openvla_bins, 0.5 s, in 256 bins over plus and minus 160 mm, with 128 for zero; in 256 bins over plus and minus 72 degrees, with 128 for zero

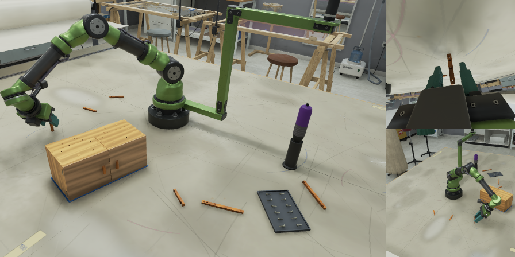R -516 -24 1048, -1 32 95, -100 -9 2, 37. Camera 1348, 6 -86 -51

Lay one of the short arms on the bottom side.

127 126 132 89 125 129 110
